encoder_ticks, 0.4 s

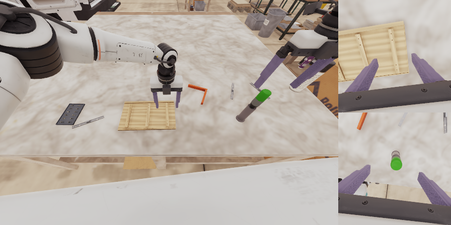R joints 87 74 -67 96 -89 110 29, 424 -443 265, 0 0 -100, -11 -99 0, 128. L joints 101 -4 -121 66 -65 66 -123, 501 -35 96, 0 0 -100, -8 -100 0, 90. Torso joints 355. Base. Camera 141 -8 552, 56 -6 -82, -11 -99 0
3034,2885,1289,3142,1039,3300,2379,128,3196,2002,668,2802,1306,2802,654,90,355,0,0,2048

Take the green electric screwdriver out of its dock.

2969,2892,1264,3140,1007,3219,2362,77,3196,2002,668,2802,1306,2802,654,90,355,0,0,2048
